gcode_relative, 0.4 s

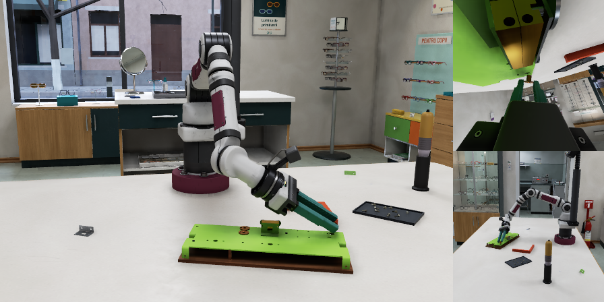R 500 178 56, 13 84 -53, -88 34 33, 20. Camera 1318 -231 385, -95 22 -20, 23 97 1

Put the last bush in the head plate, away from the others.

G91 G1 X2.3 Y-0.6 Z-0.2 A1.0 B-0.6 C1.1 S0.5
